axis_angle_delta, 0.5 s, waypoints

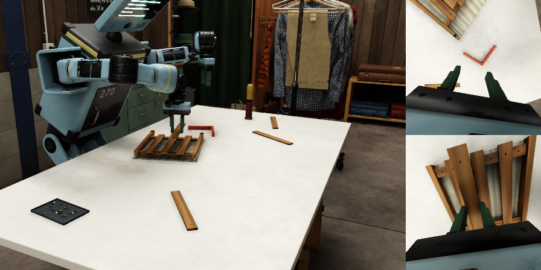R 443 -15 861, 0 1 -100, -95 -31 0, 30. L 435 290 1021, 1 0 -100, -71 71 0, 57. Base. Camera 1224 -1441 1328, -40 87 -29, 91 42 2

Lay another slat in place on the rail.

right position: -0.1 -0.1 -0.5; rotation: 0.68 0.73 0.07 0.2; gripper: 2.3
left position: -0.1 0.0 -0.3; rotation: -0.34 0.94 0.06 0.2
base: 0.0 0.0 0.0
